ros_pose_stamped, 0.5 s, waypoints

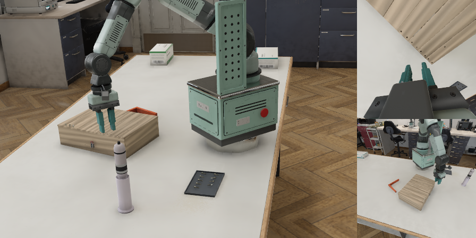R 135 434 126, -10 0 -99, -7 -100 0, 28. Camera -1368 1002 772, 81 -46 -37, -51 -86 -5
pose: {position: {x: 0.1350, y: 0.4336, z: 0.1257}, orientation: {x: -0.998, y: 0.034, z: 0.051, w: 0.000}}
gripper: {position: 0.0281}

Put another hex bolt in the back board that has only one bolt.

pose: {position: {x: -0.0168, y: 0.3702, z: 0.1136}, orientation: {x: -0.952, y: -0.144, z: 0.265, w: -0.042}}
